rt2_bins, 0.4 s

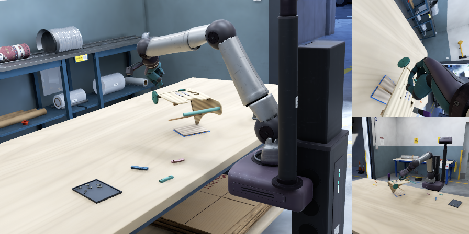R 638 -129 210, -24 -44 -87, 88 -47 -1, 0, tips 17 39 107, 19 51 108, 7 45 63, -10 43 56, -22 42 51. Base. Camera -560 1277 622, 60 -75 -28, -79 -61 -6

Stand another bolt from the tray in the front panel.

0 146 83 112 128 128 128 255 128 128 128 128 128 128 128 128 128 128 128 128 128 128 128 128 128 128
